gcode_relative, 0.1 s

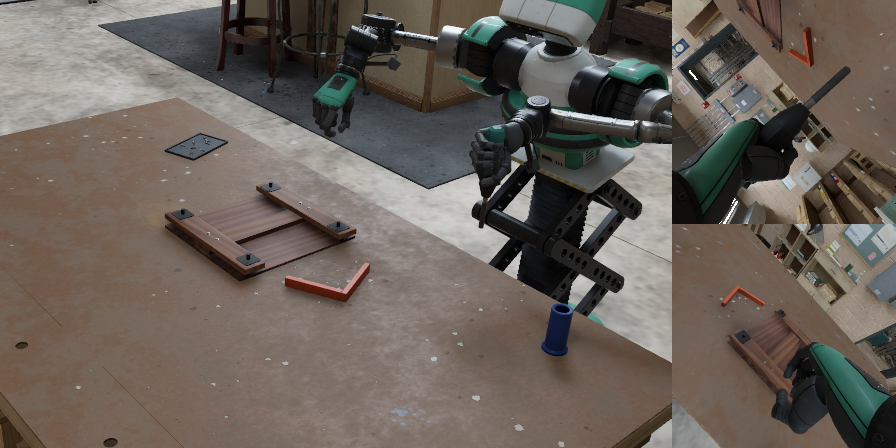R 571 -226 934, 0 0 -100, 97 26 0, 8, tips 17 31 107, 18 64 108, 6 43 74, -10 40 66, -21 39 60. L 597 250 1021, 69 71 -10, -68 70 21, 0, tips 36 -64 102, 20 -36 73, 5 -36 73, -9 -31 71, -21 -30 70. Base. Camera 1850 1191 1714, -60 -65 -47, -76 65 5

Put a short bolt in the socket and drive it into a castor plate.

T1 G91 G1 X0.0 Y0.0 Z0.0 A0.0 B0.0 C0.0 S7.7
T2 M100 (little) 0.2 -0.9 -0.1
M100 (base) 3.2 -14.7 0.0
